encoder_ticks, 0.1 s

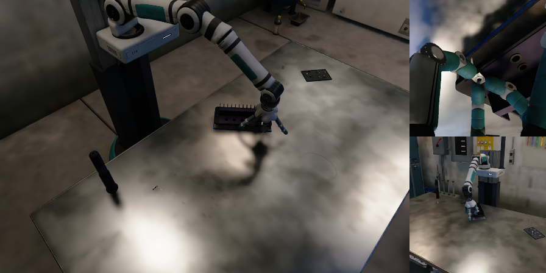R joints -15 77 51 14 57 -117, 704 226 39, -12 18 -98, -55 81 21, 18, tips 0 -16 132, 103 -34 137, 10 14 132, -10 14 132, -105 -34 136. Torso joints 755. Base. Camera 1119 -578 973, -46 46 -76, 72 70 -1
1877,2923,2629,2209,2693,712,18,0,-16,132,103,-34,137,10,14,132,-10,14,132,-105,-34,136,755,0,0,2048

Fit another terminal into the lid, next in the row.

1877,2922,2629,2209,2693,712,3,0,-14,130,103,-34,137,8,12,130,-8,13,131,-107,-35,134,755,0,0,2048
